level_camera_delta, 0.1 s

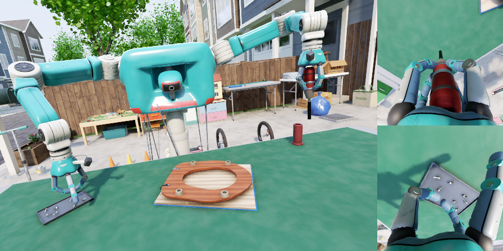R -437 339 595, 0 100 0, -80 0 -60, 5, tips 0 -9 111, 96 0 108, 0 9 111, -96 0 108. L 436 98 733, 0 100 -1, -98 0 -21, 28, tips 0 24 122, 18 0 122, 0 -18 123, -24 0 122. Base. Camera 382, -3 25 97, 99 12 0

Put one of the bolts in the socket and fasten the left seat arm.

R500502499500500500501t500500500i500500500m500500500r500500500 L500499500500500500485t500470481i464499472m500537473r542499464 B500500500
